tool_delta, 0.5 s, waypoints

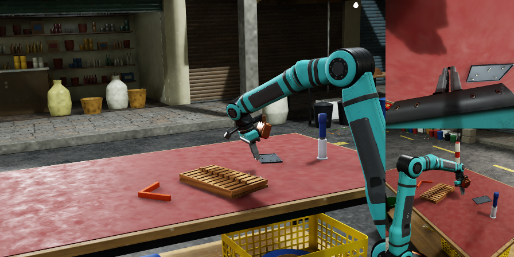R 249 474 1809, 32 94 8, -26 0 97, 6. Base. Camera 532, -1 19 98, 100 5 0

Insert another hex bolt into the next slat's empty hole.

R572400462500572464497 B500499500
